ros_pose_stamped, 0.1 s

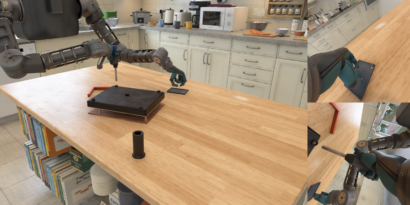R 409 192 229, 31 89 -32, -95 32 -3, 0, tips 65 96 78, 21 32 75, 5 29 62, -11 31 64. L 589 453 31, 13 -6 -99, -38 -92 0, 2, tips 17 -34 106, 18 -59 108, 6 -43 74, -10 -40 66. Base. Camera 1432 -708 521, -62 69 -38, 75 67 -1
right_pose: {position: {x: 0.4089, y: 0.1925, z: 0.2288}, orientation: {x: -0.481, y: 0.655, z: 0.329, w: 0.481}}
right_gripper: {position: 0.0000}
right_thumb: {thumb_x: 0.0653, thumb_y: 0.0963, thumb_z: 0.0782}
right_index: {index_x: 0.0214, index_y: 0.0320, index_z: 0.0754}
right_middle: {middle_x: 0.0054, middle_y: 0.0288, middle_z: 0.0621}
right_ring: {ring_x: -0.0112, ring_y: 0.0308, ring_z: 0.0642}
left_pose: {position: {x: 0.5890, y: 0.4530, z: 0.0309}, orientation: {x: 0.978, y: -0.195, z: 0.068, w: 0.015}}
left_gripper: {position: 0.0021}
left_thumb: {thumb_x: 0.0172, thumb_y: -0.0342, thumb_z: 0.1062}
left_index: {index_x: 0.0185, index_y: -0.0594, index_z: 0.1081}
left_middle: {middle_x: 0.0061, middle_y: -0.0431, middle_z: 0.0740}
left_ring: {ring_x: -0.0098, ring_y: -0.0403, ring_z: 0.0659}
base: {forward: 0.0000, left: 0.0000, turn_left: 0.000}

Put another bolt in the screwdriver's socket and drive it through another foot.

right_pose: {position: {x: 0.4090, y: 0.1924, z: 0.2293}, orientation: {x: -0.482, y: 0.656, z: 0.328, w: 0.479}}
right_thumb: {thumb_x: 0.0647, thumb_y: 0.0957, thumb_z: 0.0800}
right_index: {index_x: 0.0215, index_y: 0.0324, index_z: 0.0702}
right_middle: {middle_x: 0.0050, middle_y: 0.0322, middle_z: 0.0582}
right_ring: {ring_x: -0.0110, ring_y: 0.0332, ring_z: 0.0599}
left_pose: {position: {x: 0.5922, y: 0.4534, z: 0.0335}, orientation: {x: 0.974, y: -0.221, z: 0.058, w: 0.006}}
left_gripper: {position: 0.0022}
left_thumb: {thumb_x: 0.0173, thumb_y: -0.0342, thumb_z: 0.1060}
left_index: {index_x: 0.0185, index_y: -0.0593, index_z: 0.1081}
left_middle: {middle_x: 0.0058, middle_y: -0.0435, middle_z: 0.0735}
left_ring: {ring_x: -0.0098, ring_y: -0.0404, ring_z: 0.0659}
